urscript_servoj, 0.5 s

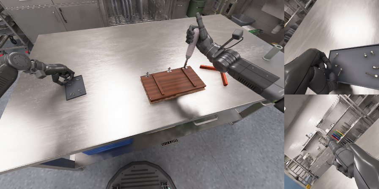R joints 73 57 -69 86 46 12 116, 675 -221 234, 34 94 6, 93 -35 15, 0, tips 67 94 80, 22 40 74, 5 36 71, -11 32 67, -28 42 73. L joints 66 54 -50 72 87 -62 -29, 609 368 4, -2 -2 -100, -81 58 0, 3, tips 18 -34 107, 18 -60 108, 6 -43 74, -10 -40 66, -21 -39 60. Torso joints 179. Base. Camera 156 -5 490, 58 -5 -81, -6 -100 1
servoj([1.2814, 0.9949, -1.2077, 1.5045, 0.8072, 0.2081, 2.0161]) # right
rq_move(255) # right
set_thumb([0.067, 0.094, 0.080]) # right
set_index([0.022, 0.040, 0.074]) # right
set_middle([0.005, 0.036, 0.071]) # right
set_ring([-0.011, 0.032, 0.067]) # right
set_little([-0.028, 0.042, 0.073]) # right
servoj([1.1449, 0.9425, -0.8741, 1.2482, 1.5166, -1.0741, -0.5117]) # left
rq_move(247) # left
set_thumb([0.018, -0.034, 0.107]) # left
set_index([0.018, -0.060, 0.108]) # left
set_middle([0.006, -0.043, 0.074]) # left
set_ring([-0.010, -0.040, 0.066]) # left
set_little([-0.021, -0.039, 0.060]) # left
set_torso([0.179])
set_base([0.000, 0.000, 0.0000])

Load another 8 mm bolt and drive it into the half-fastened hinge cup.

servoj([1.2577, 0.9882, -1.1911, 1.4980, 0.8167, 0.2202, 2.0068]) # right
set_thumb([0.064, 0.096, 0.080]) # right
set_index([0.022, 0.041, 0.070]) # right
set_middle([0.005, 0.039, 0.065]) # right
set_ring([-0.011, 0.034, 0.061]) # right
set_little([-0.028, 0.042, 0.070]) # right
servoj([1.1387, 0.9369, -0.8733, 1.2392, 1.5164, -1.0677, -0.5187]) # left
set_index([0.019, -0.060, 0.108]) # left
